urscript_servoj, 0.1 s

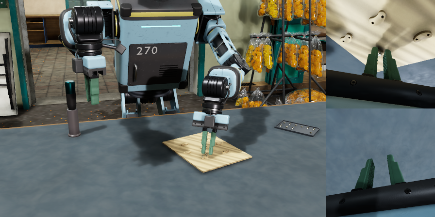R joints 109 21 -47 40 53 -108 -96, 681 -321 238, 1 0 -100, 96 27 1, 26. L joints 85 5 -57 57 46 -75 11, 660 32 28, 27 -19 -94, 50 86 -3, 12. Torso joints 410. Base. Camera 1589 -350 513, -92 23 -32, 24 97 0
servoj([1.9095, 0.3600, -0.8255, 0.6914, 0.9262, -1.8850, -1.6668]) # right
rq_move(194) # right
servoj([1.4793, 0.0851, -0.9892, 0.9942, 0.7974, -1.3121, 0.1919]) # left
rq_move(227) # left
set_torso([0.410])
set_base([0.000, 0.000, 0.0000])

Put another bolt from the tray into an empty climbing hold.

servoj([1.4887, 0.0913, -0.9831, 1.0149, 0.8015, -1.3350, 0.1990]) # left
